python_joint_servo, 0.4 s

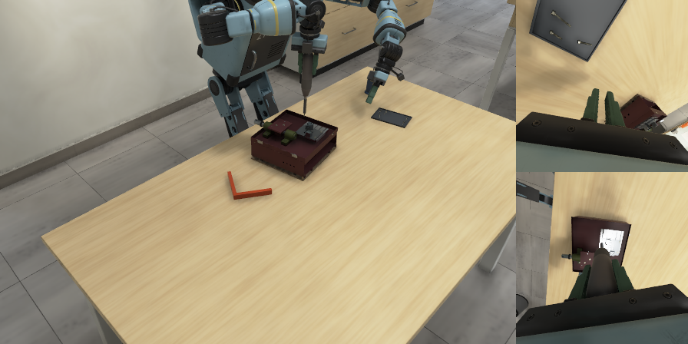R joints 128 45 -93 109 104 -95 125, 452 -202 1091, 0 0 -100, 87 49 0, 36. L joints 102 45 -106 93 -72 47 70, 503 159 848, 0 -51 -86, 55 -72 43, 13. Torso joints 455. Base. Camera 1332 -1324 1768, -55 55 -62, 71 70 0
right.servo_j([2.230, 0.780, -1.623, 1.903, 1.820, -1.654, 2.190])
right.gripper.move(0.036)
left.servo_j([1.784, 0.782, -1.858, 1.629, -1.259, 0.812, 1.219])
left.gripper.move(0.013)
torso.move(0.455)
base.move(0.000, 0.000, 0.000)

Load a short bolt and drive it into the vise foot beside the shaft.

right.servo_j([2.215, 0.778, -1.630, 1.899, 1.814, -1.646, 2.187])
right.gripper.move(0.000)
left.servo_j([1.897, 0.687, -2.045, 1.563, -1.400, 0.909, 1.965])
torso.move(0.459)
